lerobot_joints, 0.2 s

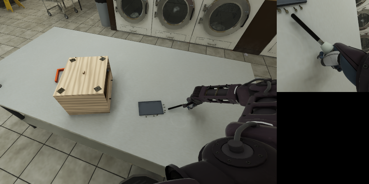R joints 45 74 -92 80 50 -39 47, 344 -502 22, -41 -16 -90, 88 -32 -34, 0, tips 30 53 86, 17 30 59, 4 29 59, -8 25 55, -18 24 54. Torso joints 744. Base. Head -26 51. Camera 119 -37 699, 56 -27 -78, -44 -90 0
{"j1.pos": 44.7, "j2.pos": 73.8, "j3.pos": -92.2, "j4.pos": 79.7, "j5.pos": 50.1, "j6.pos": -38.5, "j7.pos": 47.0, "grip.pos": 0, "thumb_x.pos": 29.5, "thumb_y.pos": 53.1, "thumb_z.pos": 86.2, "index_x.pos": 16.5, "index_y.pos": 29.6, "index_z.pos": 58.9, "middle_x.pos": 4.3, "middle_y.pos": 28.9, "middle_z.pos": 59.4, "ring_x.pos": -7.6, "ring_y.pos": 25.3, "ring_z.pos": 55.3, "little_x.pos": -17.9, "little_y.pos": 24.3, "little_z.pos": 54.3, "t1.pos": 743.8, "forward.pos": 0.0, "left.pos": 0.0, "turn_left.pos": 0.0, "pan.pos": -25.8, "tilt.pos": 51.4}

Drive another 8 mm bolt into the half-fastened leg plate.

{"j1.pos": 44.3, "j2.pos": 73.2, "j3.pos": -92.2, "j4.pos": 79.5, "j5.pos": 49.3, "j6.pos": -38.4, "j7.pos": 48.0, "grip.pos": 0, "thumb_x.pos": 28.4, "thumb_y.pos": 55.6, "thumb_z.pos": 85.2, "index_x.pos": 17.8, "index_y.pos": 39.1, "index_z.pos": 44.6, "middle_x.pos": 4.6, "middle_y.pos": 36.8, "middle_z.pos": 47.2, "ring_x.pos": -9.4, "ring_y.pos": 35.2, "ring_z.pos": 46.2, "little_x.pos": -18.5, "little_y.pos": 33.3, "little_z.pos": 39.3, "t1.pos": 743.9, "forward.pos": 0.0, "left.pos": -0.1, "turn_left.pos": 0.0, "pan.pos": -25.7, "tilt.pos": 51.4}
